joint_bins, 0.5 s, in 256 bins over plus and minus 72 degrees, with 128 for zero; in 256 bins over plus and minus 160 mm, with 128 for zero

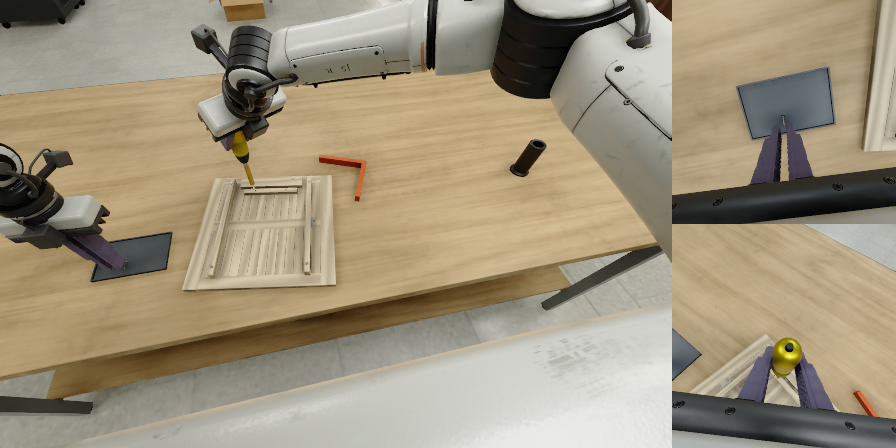R joints 99 4 -109 71 -104 46 -132, 644 89 175, 54 31 -78, 50 -86 0, 32. L joints 62 57 -70 86 -104 87 23, 487 371 42, -2 0 -100, -7 -100 0, 9. Torso joints 343. Base. Head -12 55. Camera 141 -15 541, 56 -12 -82, -21 -98 0

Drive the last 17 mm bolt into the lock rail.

128 128 128 128 128 128 128 0 127 128 128 128 127 127 128 19 128 128 128 128 128 128
